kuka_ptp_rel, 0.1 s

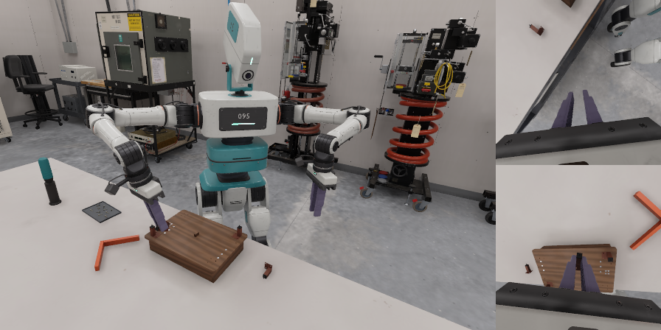R joints 107 69 -112 97 -72 76 83, 450 -339 158, 0 25 -97, -85 -51 -13, 12. L joints 97 44 -101 103 -86 83 -33, 461 199 147, 0 -1 -100, -100 2 0, 23. Torso joints 350. Base. Camera 1198 -280 687, -88 26 -40, 26 96 4

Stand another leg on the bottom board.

R: PTP_REL {A1 0.23, A2 -4.02, A3 -0.95, A4 3.75, A5 -7.84, A6 -1.35, A7 7.97}
R: GRIP(0.3)
L: PTP_REL {A1 -0.03, A2 0.02, A3 0.00, A4 -0.04, A5 0.00, A6 -0.02, A7 -0.06}
